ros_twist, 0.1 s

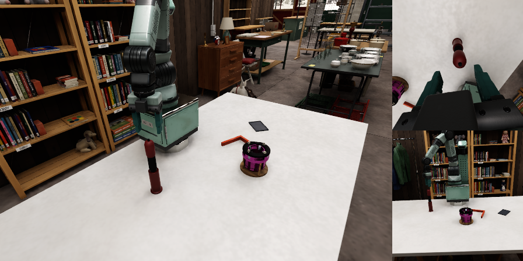R 201 -276 282, -2 -2 -100, -86 -52 2, 62. Camera 724 -660 628, -55 67 -50, 78 63 -3

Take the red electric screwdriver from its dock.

twist: {linear: {x: -0.011, y: -0.008, z: -0.028}, angular: {x: 0.00, y: -0.07, z: 0.00}}
gripper: {position: 0.062}
